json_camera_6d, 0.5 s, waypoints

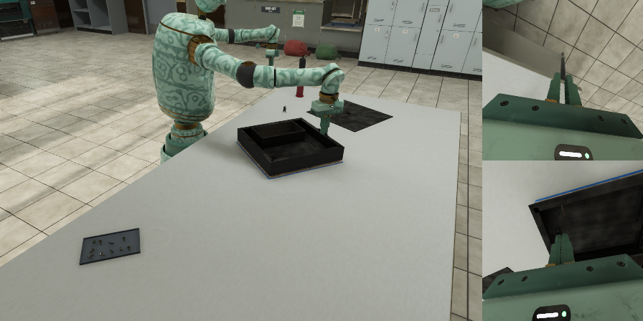R 315 -113 1266, 0 86 50, -93 19 -31, 0. L 183 -566 2052, 0 87 50, 30 -48 82, 10. Base. Camera 1407, 0 -87 -50
{"right": {"position": [0.315, -0.113, 1.266], "rotation": [0.365, 0.469, -0.804, -0.931, 0.187, -0.313], "gripper": 0.000}, "left": {"position": [0.183, -0.566, 2.052], "rotation": [-0.953, -0.151, 0.264, 0.304, -0.477, 0.825], "gripper": 0.010}, "base": [0.000, 0.000, 0.000]}

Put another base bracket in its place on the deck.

{"right": {"position": [0.320, -0.108, 1.257], "rotation": [0.376, 0.460, -0.805, -0.927, 0.190, -0.325], "gripper": 0.000}, "left": {"position": [0.183, -0.566, 2.052], "rotation": [-0.953, -0.151, 0.264, 0.304, -0.477, 0.825], "gripper": 0.010}, "base": [0.000, 0.000, 0.000]}
